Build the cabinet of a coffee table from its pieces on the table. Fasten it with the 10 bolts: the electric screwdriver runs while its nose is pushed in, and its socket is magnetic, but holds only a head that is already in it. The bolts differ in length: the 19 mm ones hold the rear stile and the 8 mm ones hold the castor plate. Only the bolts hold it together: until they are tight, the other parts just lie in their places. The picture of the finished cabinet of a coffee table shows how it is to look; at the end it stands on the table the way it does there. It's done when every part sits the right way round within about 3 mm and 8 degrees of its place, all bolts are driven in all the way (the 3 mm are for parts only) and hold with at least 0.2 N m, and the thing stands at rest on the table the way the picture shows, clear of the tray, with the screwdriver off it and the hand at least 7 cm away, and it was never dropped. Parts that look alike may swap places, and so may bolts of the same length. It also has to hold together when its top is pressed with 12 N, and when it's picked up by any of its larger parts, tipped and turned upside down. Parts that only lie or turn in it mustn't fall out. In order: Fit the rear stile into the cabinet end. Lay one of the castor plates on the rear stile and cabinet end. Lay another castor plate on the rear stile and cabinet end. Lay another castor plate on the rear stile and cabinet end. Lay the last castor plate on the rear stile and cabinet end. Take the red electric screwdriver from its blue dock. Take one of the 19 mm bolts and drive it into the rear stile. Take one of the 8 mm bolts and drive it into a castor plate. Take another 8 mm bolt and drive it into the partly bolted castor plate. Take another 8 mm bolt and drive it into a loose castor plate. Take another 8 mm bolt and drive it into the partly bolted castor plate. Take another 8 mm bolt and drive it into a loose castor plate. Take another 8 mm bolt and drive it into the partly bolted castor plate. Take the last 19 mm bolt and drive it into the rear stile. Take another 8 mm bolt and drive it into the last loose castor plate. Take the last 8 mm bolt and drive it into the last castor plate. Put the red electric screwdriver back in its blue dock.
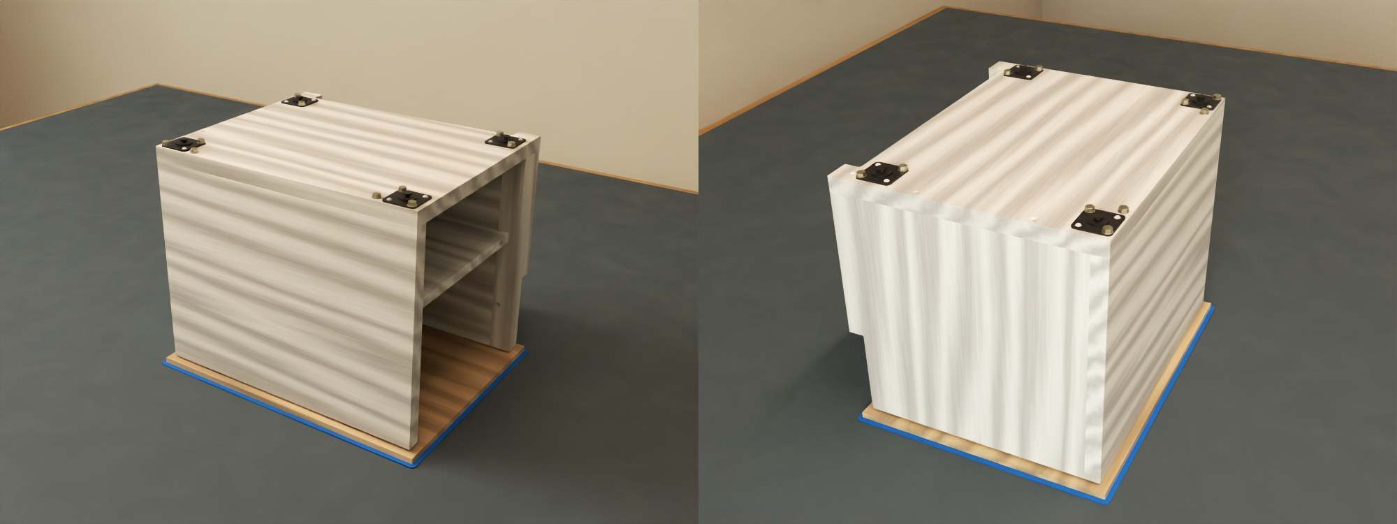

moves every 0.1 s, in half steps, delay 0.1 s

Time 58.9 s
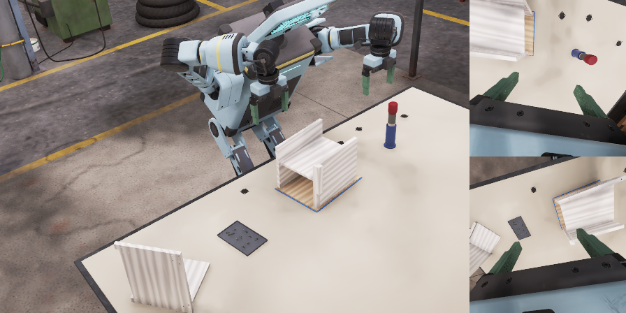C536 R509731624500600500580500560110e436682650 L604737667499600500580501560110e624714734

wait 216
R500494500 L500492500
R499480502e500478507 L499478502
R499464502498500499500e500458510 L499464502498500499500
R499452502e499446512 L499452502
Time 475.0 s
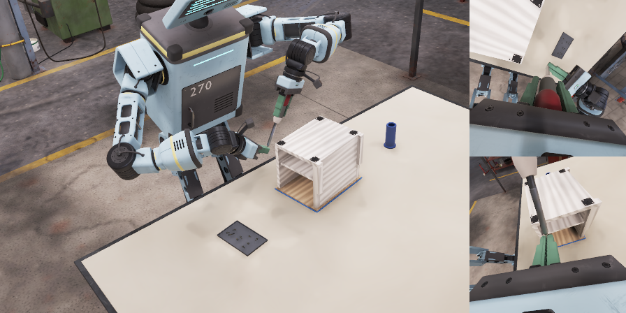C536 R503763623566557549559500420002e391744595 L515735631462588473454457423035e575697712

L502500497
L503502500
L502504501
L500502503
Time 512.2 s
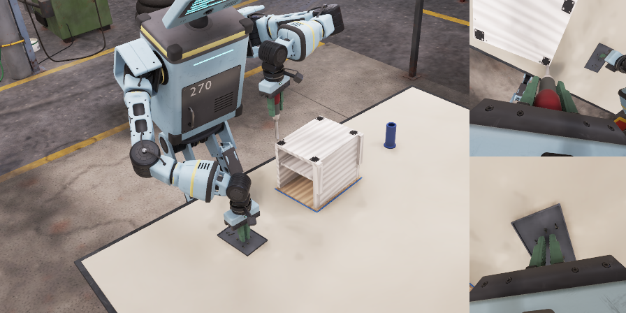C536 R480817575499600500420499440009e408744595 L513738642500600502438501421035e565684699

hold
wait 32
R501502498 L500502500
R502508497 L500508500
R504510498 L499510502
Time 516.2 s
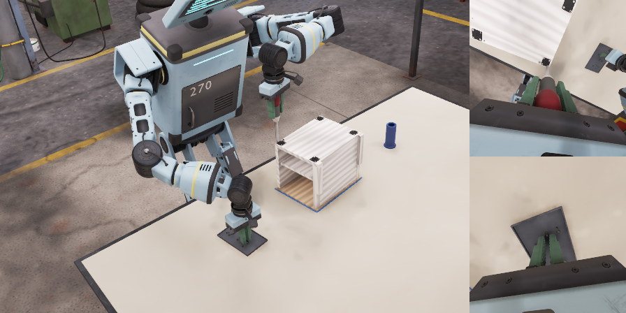C536 R480820574500600500420499440009e409745596 L513741642500600502438501421035e565686699

R500504500 L500504503
hold
R500502500 L500500500
hold
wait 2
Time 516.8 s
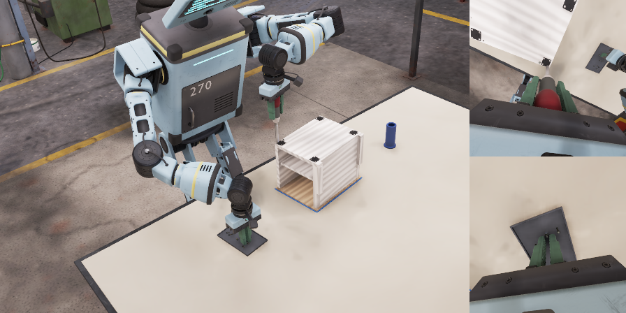C536 R480820574500600500420499439009e409745596 L513742642500600502438501421035e565686699

hold
hold
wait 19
R500502500500500500503
R500502500500500500503 L500500500
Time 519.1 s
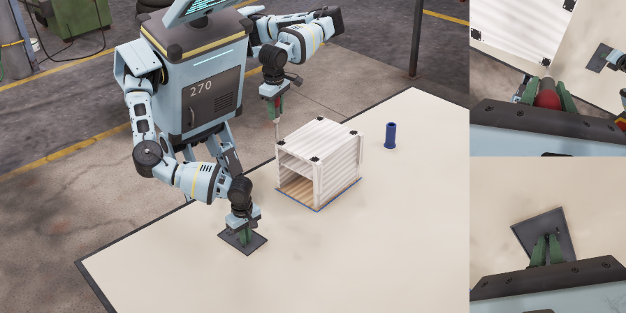C536 R480820574500600500420499439012e409745596 L513742642500600502438501421035e565686699

R500502500500500500488 L498504499
L498506499
L498504499
L500506500
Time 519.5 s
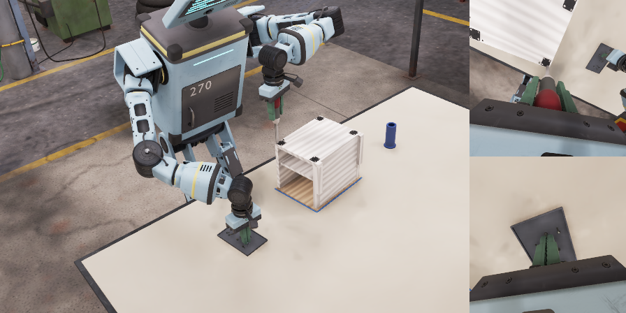C536 R481820574500600500420499439002e410745596 L513742642500600502438501421035e565686699

L500508500
L500510500
R500498500 L498510499
R500488500
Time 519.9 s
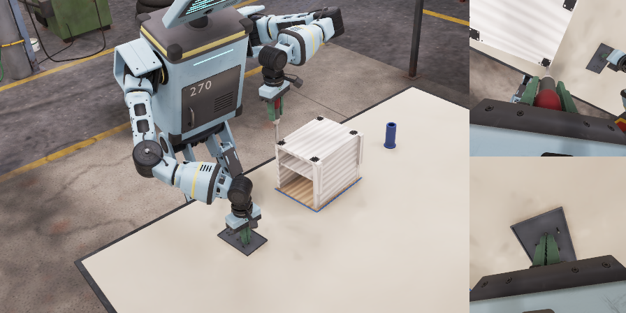C536 R480820574499600500420499439002e409745596 L513743642500600502438501421035e565687698

R503472502501496498500
R508458513505486494500
R513448527509472487500 L498508499
R522440545511456478500
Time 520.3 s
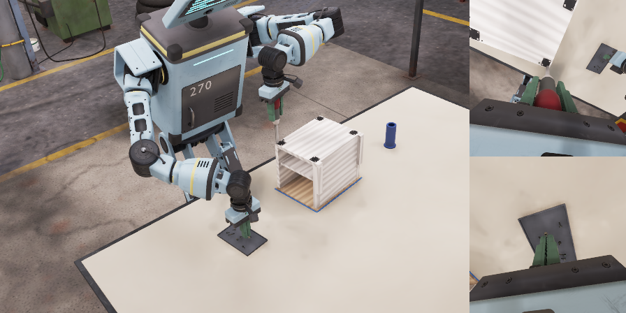C536 R482813576503600502425503434002e408743595 L513743642500600502438502421035e565687698

R528436560512446474500
R529436566510442470500e470484490
R531438567507440466500 Le502498501
R531438567506440465500
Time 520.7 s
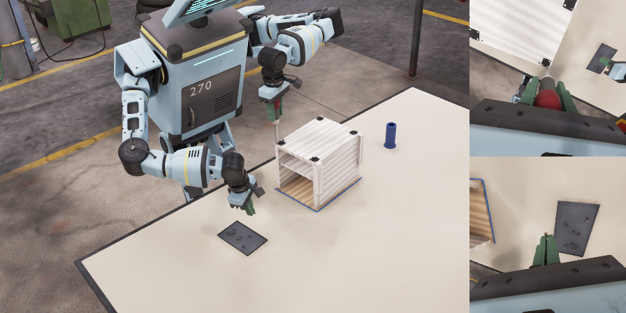C536 R487799589520597514461521410002e401740593 L513743642500600502438502421035e565687698

R531438567503442462500 L500506500
R532436565501446458500
R529438563498446459500
R529436563494448456500 L500508500
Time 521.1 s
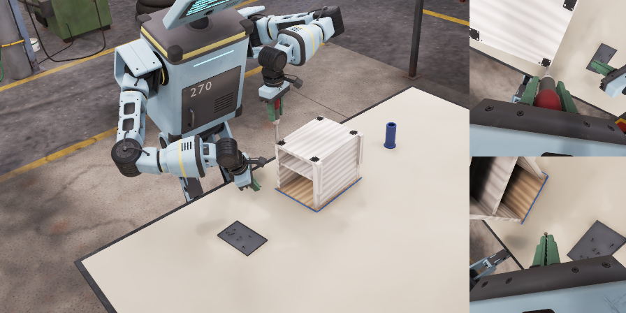C536 R494785604539588528510526404002e396739592 L513743642500600502438501421035e565686698

R527438564491450454500
R527440562490454456500
R526444553489462460500
R522452541492474470500 L499508502
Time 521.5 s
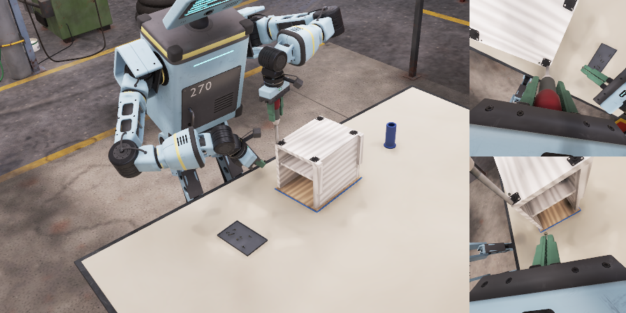C536 R499771618554574539551509414002e394741593 L513743642500600502438501421035e565686698

R518460526496484482500
R515470513499492492500
R510480507
L497508500
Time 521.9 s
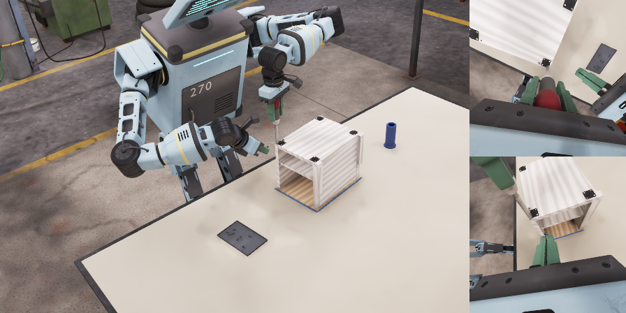C536 R503763623558569543560499420002e396741592 L513743642500600501438501421035e565686698

hold
hold
R501500498 L498506499
hold
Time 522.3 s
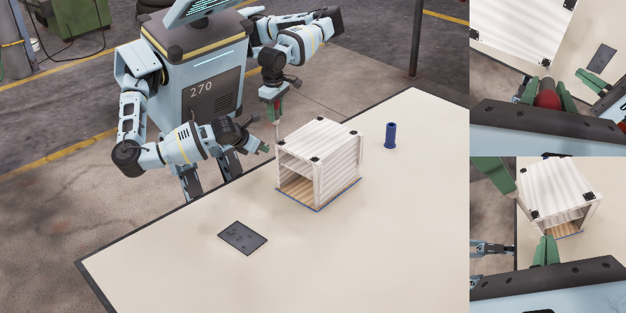C536 R503763623558569543560500420002e396740592 L513744642501600502438502421035e565686698

L498508499
L500508500
hold
hold
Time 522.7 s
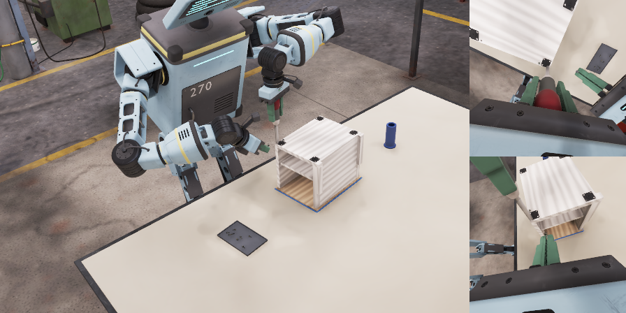C536 R503763623558569543560500420002e396740592 L513744642500600502438502421035e565686698

L500508500
hold
hold
hold
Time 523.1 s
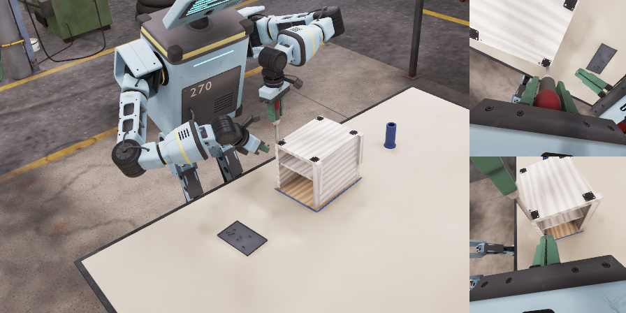C536 R503763623558569543560500420002e396740592 L513744642500600502438501421035e565686698

hold
L500508500
hold
hold
hold
L500510500
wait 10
L500502500
L500492500
L497484500
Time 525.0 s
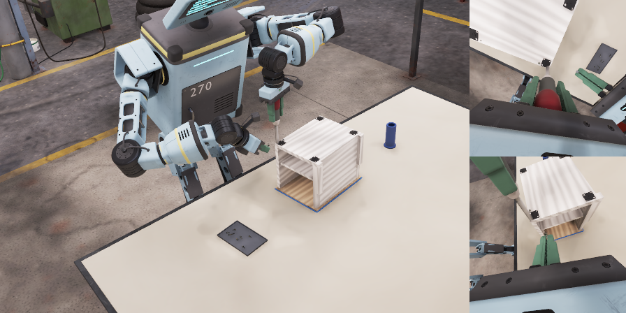C536 R503763623558569543560500420002e396740592 L513743642500600502438501421035e565686699

L497474500
L500456497496500505500
L503448492491498513500
L509454484482494529500
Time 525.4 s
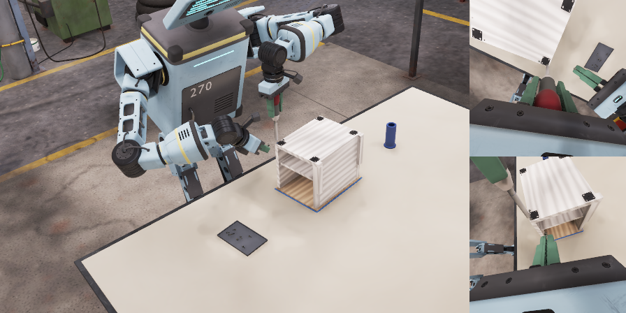C536 R503763623558569543560499420002e396740592 L513736641497600500438498421035e566684701

L514468473471490543500
L516482472470490548500
L513488475473492540500
L503500482484494525500
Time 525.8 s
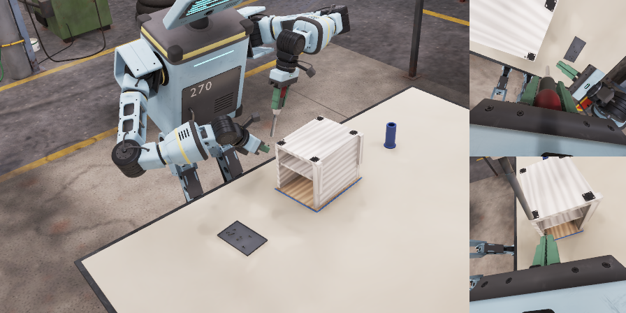C536 R504763623558569543560500420002e396740592 L516730636468592479450464421035e575693713

L493512490
L492512494499500502500
L497506498
hold
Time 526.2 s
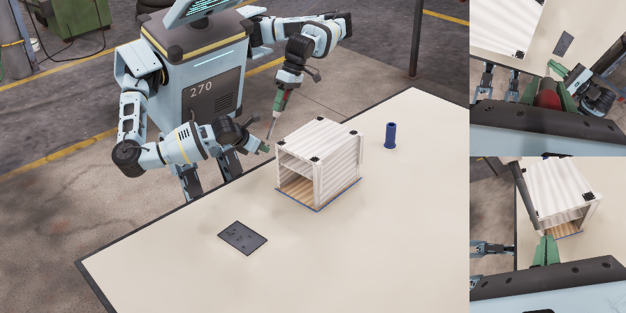C536 R503763623558569543560500420002e396740592 L515732634462589474454457422035e575696714

hold
hold
hold
hold
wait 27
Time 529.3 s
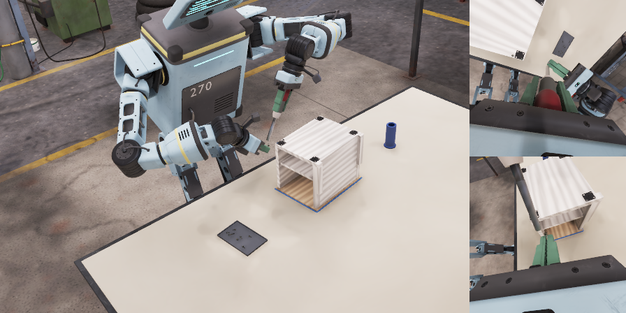C536 R503763623558569543560500420002e396740592 L515732634462589474454457422035e575696714

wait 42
L501500498
L502506494
L503512490
L502512487e495500494
L501508488
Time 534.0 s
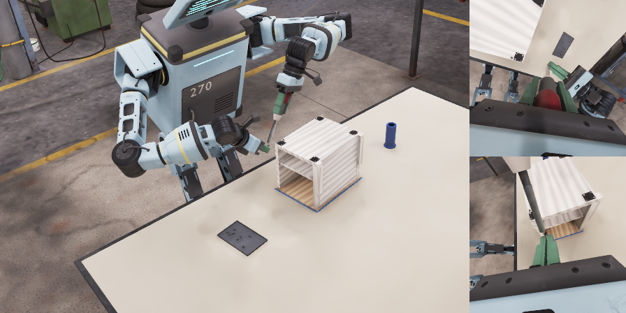C536 R503763623558569543560500420002e396740592 L515734632462589474454457422035e575697713

L499504494
L500506500
L501498498
hold
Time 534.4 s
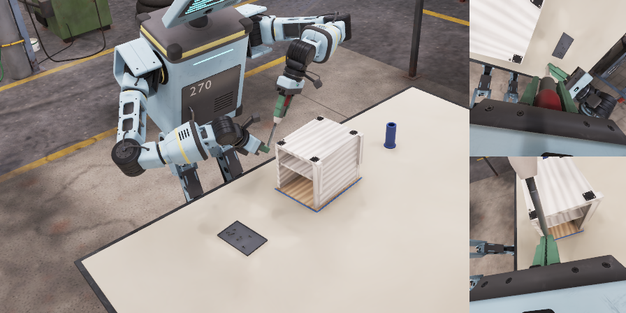C536 R503763623558569543560500420002e396740593 L515735631462589474454457422035e575697712

L500502503
hold
L499502504
hold
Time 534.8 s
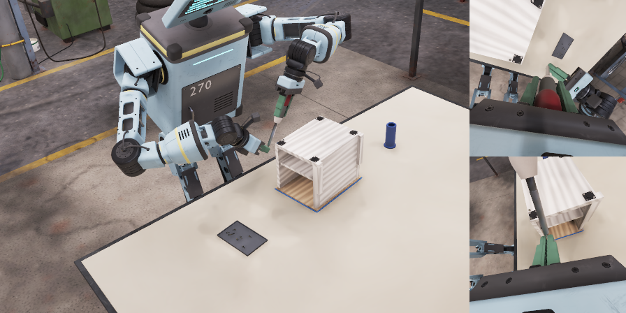C536 R503763623558569543560500420002e396740593 L516735631462588473454457422035e575697713

L497500500
L496498499
L495498496
R500498500 L498498496
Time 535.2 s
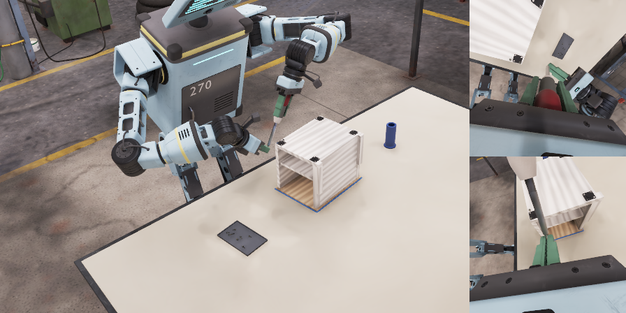C536 R503763623558569543560500420002e396740593 L515735631463589474454457422035e574697712

L502500497
hold
L502502501
L500502503
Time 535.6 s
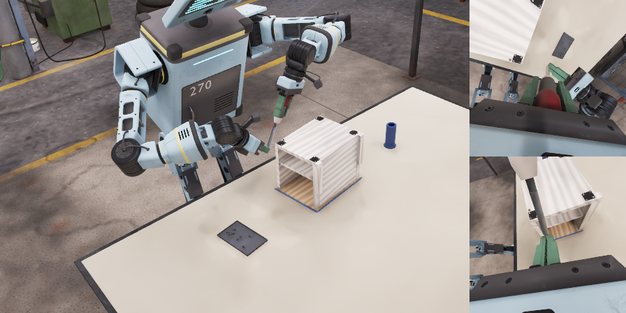C536 R503763623558569543560500420002e396740593 L515735631462589474454457422035e575697712

hold
L499500502
L498500499
L498500499492518494500
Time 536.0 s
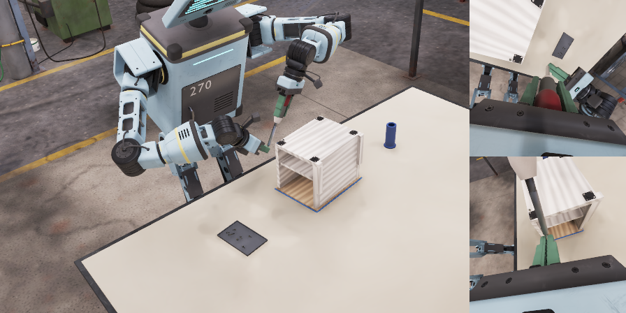C536 R503763623558569543560500420002e396740593 L515736631462588473454457423035e575697713

L498500499476554482500
L498500499464582474500
L498500499460592473500
L498500499458592472500
